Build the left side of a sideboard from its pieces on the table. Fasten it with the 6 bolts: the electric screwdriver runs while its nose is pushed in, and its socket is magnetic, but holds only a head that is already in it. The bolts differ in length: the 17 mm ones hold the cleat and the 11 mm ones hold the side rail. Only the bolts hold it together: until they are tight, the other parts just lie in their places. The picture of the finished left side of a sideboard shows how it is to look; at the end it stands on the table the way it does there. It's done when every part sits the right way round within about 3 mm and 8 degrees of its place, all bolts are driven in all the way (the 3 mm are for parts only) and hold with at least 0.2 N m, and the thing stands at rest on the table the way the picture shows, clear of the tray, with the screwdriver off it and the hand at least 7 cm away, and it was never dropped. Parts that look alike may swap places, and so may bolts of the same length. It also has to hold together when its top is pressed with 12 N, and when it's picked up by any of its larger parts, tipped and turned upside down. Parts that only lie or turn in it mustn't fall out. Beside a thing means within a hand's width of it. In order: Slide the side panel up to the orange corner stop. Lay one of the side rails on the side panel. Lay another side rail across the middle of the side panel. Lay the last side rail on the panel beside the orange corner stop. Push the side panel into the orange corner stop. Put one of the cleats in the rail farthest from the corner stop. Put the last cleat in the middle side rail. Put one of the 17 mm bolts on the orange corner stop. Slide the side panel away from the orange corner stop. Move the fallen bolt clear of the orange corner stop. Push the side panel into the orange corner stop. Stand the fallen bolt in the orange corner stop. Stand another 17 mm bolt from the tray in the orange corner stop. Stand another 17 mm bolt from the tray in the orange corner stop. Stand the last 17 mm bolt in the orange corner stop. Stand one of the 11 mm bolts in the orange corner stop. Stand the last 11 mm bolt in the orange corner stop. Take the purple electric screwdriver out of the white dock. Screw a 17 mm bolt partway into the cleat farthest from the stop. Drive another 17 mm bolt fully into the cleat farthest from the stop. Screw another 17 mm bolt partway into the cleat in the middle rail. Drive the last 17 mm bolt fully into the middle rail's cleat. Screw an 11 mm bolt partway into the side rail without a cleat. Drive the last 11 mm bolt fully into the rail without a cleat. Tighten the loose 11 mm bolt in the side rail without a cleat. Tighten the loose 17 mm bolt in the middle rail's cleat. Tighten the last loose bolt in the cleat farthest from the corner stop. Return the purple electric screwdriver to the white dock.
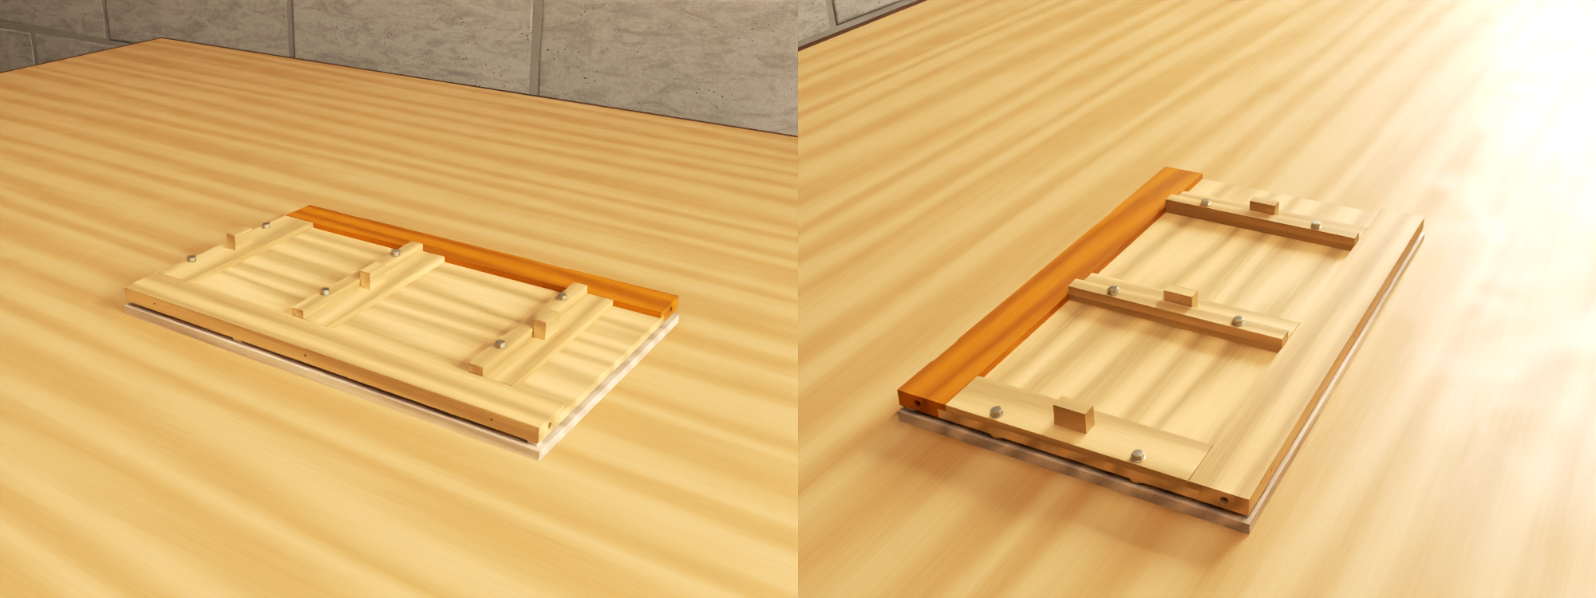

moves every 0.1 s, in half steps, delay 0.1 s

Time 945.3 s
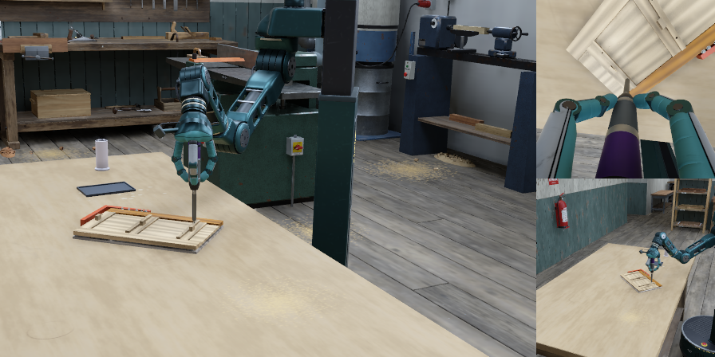C515 R458613677502600496496504600023t500479651i517510651m484509650e476600742

Rt501524487i476476480m517488490
Rt501524487i476476480m517488490
R500510500t501524487i476476480m517488490
Rt501524487i476476480m517488490
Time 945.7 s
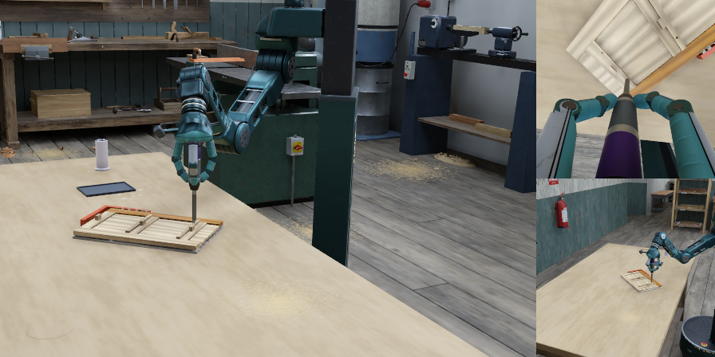C515 R458613677502600496496504600023t500479651i517510651m484509650e476600742

R500512500t501524487i476476480m517488490
Rt501524487i476476480m517488490
Rt501524487i476476480m517488490
Rt501524487i476476480m517488490
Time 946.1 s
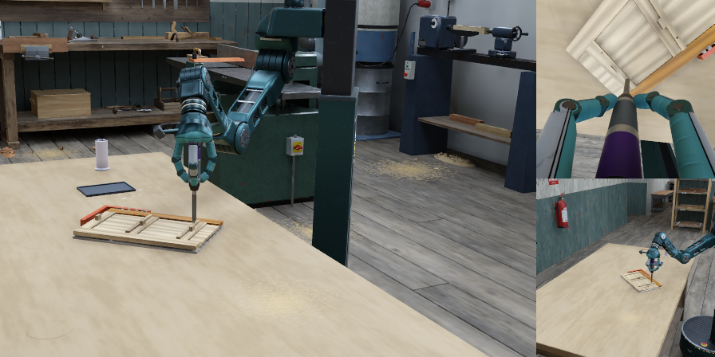C515 R458613677502600496496504600023t500479651i517510651m484509650e476600742

Rt501524487i476476480m517488490
R500512500t501524487i476476480m517488490
Rt501524487i476476480m517488490
Rt501524487i476476480m517488490
